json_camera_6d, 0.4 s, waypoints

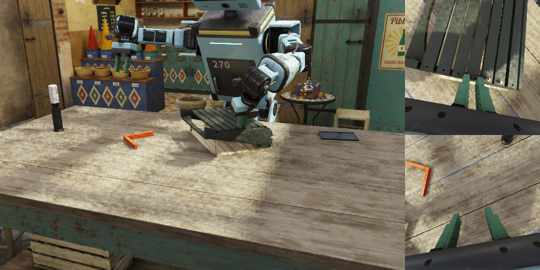R -371 -299 1677, -13 99 9, -86 -16 49, 44. L 144 -41 1319, -13 64 76, 94 -16 30, 12. Base. Camera 498, -1 -95 -32
{"right": {"position": [-0.371, -0.299, 1.677], "rotation": [-0.497, 0.019, -0.868, -0.859, -0.157, 0.488], "gripper": 0.044}, "left": {"position": [0.144, -0.041, 1.319], "rotation": [-0.313, -0.755, 0.576, 0.940, -0.162, 0.299], "gripper": 0.012}, "base": [0.000, 0.000, 0.000]}

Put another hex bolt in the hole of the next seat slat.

{"right": {"position": [-0.371, -0.300, 1.677], "rotation": [-0.489, 0.017, -0.872, -0.863, -0.154, 0.481], "gripper": 0.044}, "left": {"position": [0.147, -0.054, 1.303], "rotation": [-0.313, -0.754, 0.577, 0.941, -0.162, 0.298], "gripper": 0.023}, "base": [0.000, 0.000, 0.000]}
